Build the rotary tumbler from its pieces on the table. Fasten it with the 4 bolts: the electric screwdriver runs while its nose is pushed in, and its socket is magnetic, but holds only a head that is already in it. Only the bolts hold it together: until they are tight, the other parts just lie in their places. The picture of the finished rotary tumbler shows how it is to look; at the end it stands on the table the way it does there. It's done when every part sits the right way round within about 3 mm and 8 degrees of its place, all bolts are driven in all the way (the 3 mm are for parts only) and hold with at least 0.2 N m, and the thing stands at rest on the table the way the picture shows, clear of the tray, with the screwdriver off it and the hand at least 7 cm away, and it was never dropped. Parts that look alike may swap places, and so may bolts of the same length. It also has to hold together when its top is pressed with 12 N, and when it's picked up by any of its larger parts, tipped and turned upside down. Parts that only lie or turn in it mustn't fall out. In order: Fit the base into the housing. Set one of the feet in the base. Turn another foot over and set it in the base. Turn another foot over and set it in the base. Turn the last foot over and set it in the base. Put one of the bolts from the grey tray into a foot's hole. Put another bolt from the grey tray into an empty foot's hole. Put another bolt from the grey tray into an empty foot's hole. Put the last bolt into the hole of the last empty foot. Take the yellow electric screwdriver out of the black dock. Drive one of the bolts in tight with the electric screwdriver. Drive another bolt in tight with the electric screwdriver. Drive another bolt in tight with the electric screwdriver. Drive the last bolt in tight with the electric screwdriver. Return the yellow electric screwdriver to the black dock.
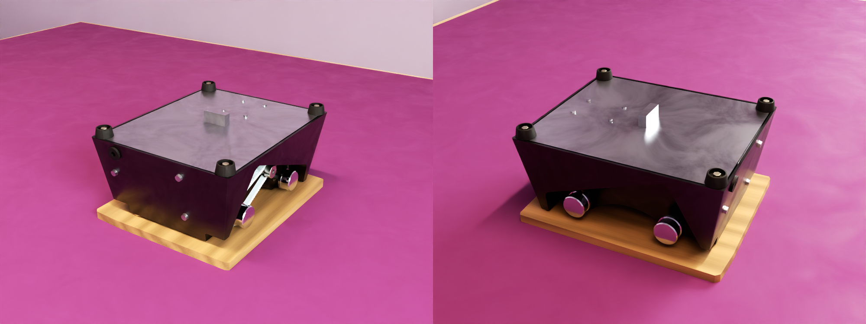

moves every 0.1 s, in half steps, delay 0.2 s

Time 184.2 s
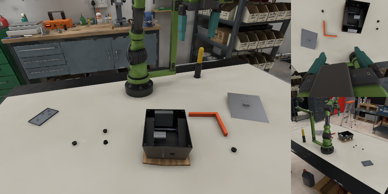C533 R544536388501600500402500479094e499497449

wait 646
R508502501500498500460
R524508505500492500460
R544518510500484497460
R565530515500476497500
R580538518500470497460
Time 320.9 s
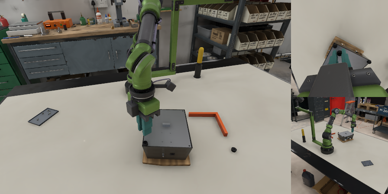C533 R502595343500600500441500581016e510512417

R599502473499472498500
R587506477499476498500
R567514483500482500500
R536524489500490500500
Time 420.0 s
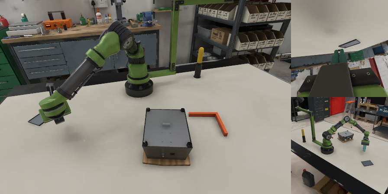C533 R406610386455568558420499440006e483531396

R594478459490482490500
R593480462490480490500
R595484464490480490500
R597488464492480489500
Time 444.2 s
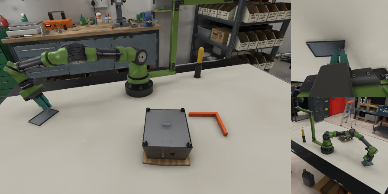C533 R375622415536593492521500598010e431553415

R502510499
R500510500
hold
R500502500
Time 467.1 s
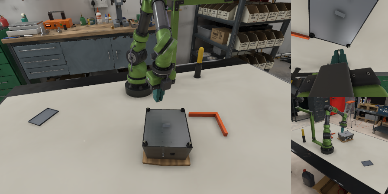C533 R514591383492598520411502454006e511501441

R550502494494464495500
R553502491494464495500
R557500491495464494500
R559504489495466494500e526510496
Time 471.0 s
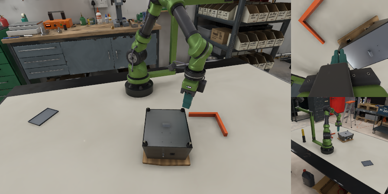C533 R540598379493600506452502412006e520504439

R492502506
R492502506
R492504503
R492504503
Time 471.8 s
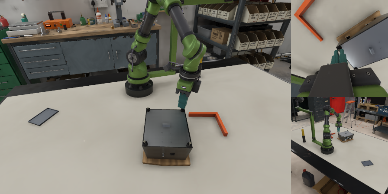C533 R536599380493600506453502412006e518503440

R500506500
R500504500
R500504500
hold
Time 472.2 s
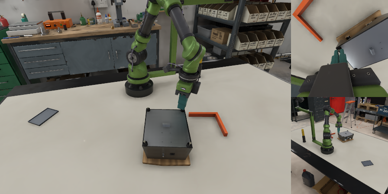C533 R536601380493600506453502412006e518503440

hold
R501500502
hold
R501502502498500497500
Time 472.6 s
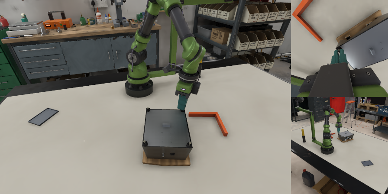C533 R536601380493600506453502412006e518503440

R500502500498500494500
R500502500497500492500
R500502500496500491500
R500500500495502489500
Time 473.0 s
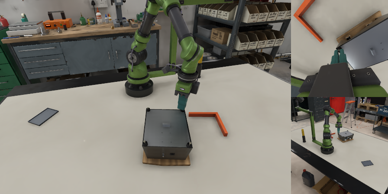C533 R536601381496600505453502412006e517503440

R500500500493502487500
R500502500493500487500
R500502500493500487500
R500500500493500487500
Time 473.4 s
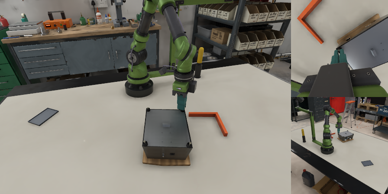C533 R536601381505600500452502412006e513501442

R498502501493500487500
R498502501492500486500
R498502501492500486500
R500502500493500487500
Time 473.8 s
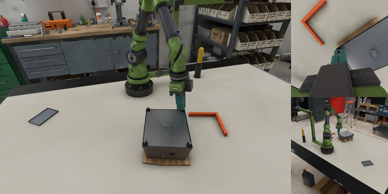C533 R536602381514599495452502412006e509500443

R500502500493500487500
R500502500493500487500
R497502500493502487500
R497500500494502492500
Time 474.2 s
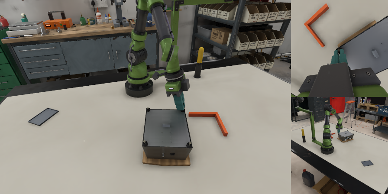C533 R536602381524596489452502412006e505498445

R500498500498500497500
hold
hold
hold
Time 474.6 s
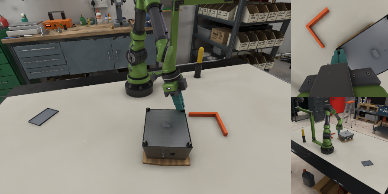C533 R536602381529595486452502412006e503498446

hold
hold
hold
hold
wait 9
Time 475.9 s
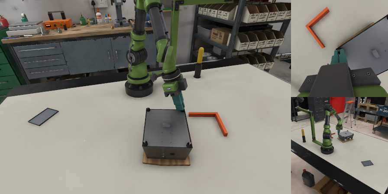C533 R536602381529595486452502412006e503498446

hold
R500500500500500500514
R500500500500500500508
hold
hold
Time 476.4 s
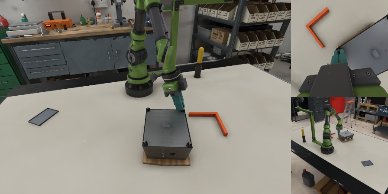C533 R536602381529595486452502412006e503498446

hold
hold
hold
hold
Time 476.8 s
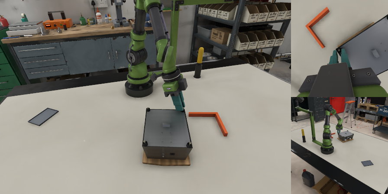C533 R536602381529595486452502412014e503498446

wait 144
R500496500500500500538
R502480503500498500500
R509466516499492498500
R524466537499480498500
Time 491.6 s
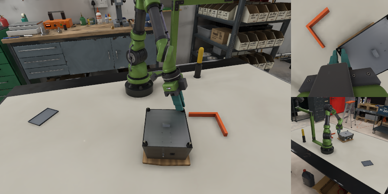C533 R536601381529595486452502412014e503498446

R536476556499470498500
R537484562498466497500
R535490559499464496500
R536492553500464497500
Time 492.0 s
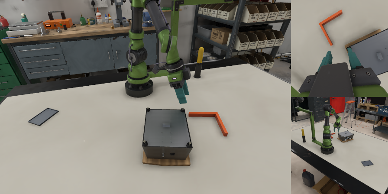C533 R542595390532594490468501405052e497496452

R536492550500464497500
R535494551500464497500
R535496551499466496500
R536498550499464496500
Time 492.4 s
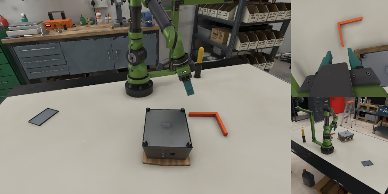C533 R550593402536593499495501400052e494495455

R537498547500464497500
R537496547502466496500
R534496550502466496500
R534496550500464497500
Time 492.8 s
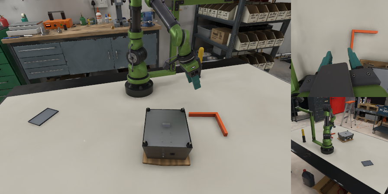C533 R558593413537592509522501402052e494495456

R534496550500464497500
R529496550502466496500
R527496554502466496500
R527498557502464496500
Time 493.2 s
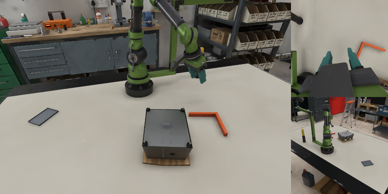C533 R565592424535592519547501412052e497496456

R527498557503464498500
R527498557503466498500
R525498558503466498500
R525500558502464496500
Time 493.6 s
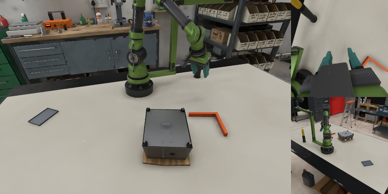C533 R571591436530590530569501428052e499496455

R523502560503464498500
R522500561503466498500e520504490
R520498562503466498500
R523498560503466498500
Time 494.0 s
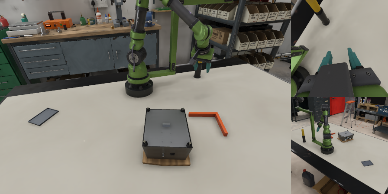C533 R576591450523589539586501449052e504497455

R524500564503464498500
R525500561503464498500
R525498561504464499500e537512486
R527500562503466500500
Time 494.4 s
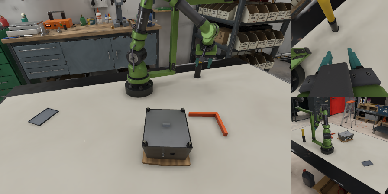C533 R582591463513588546596500474052e510498453

R529502563502468499500e543518484
R524506567503472498500
R520510562504480499500e537518486
R509512550502488499500
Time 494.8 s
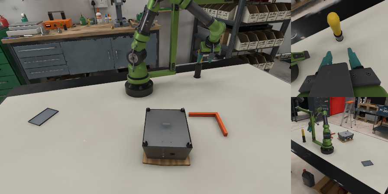C533 R587591478500587549600500500052e519501450

R502510533
R499506516500500500500
hold
hold
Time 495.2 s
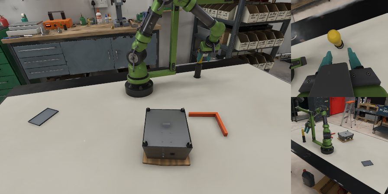C533 R589594487497587550600500507052e525504449

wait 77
R500500500500500500494
R499502508
R495506521e503502493
R493510532500500500504
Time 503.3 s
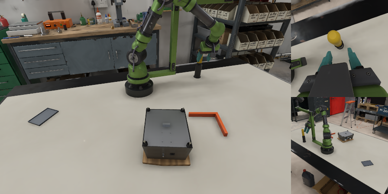C533 R589594487497586550600500507052e525504449

R493510537
R495508538e508504497
R498506531
R499506526
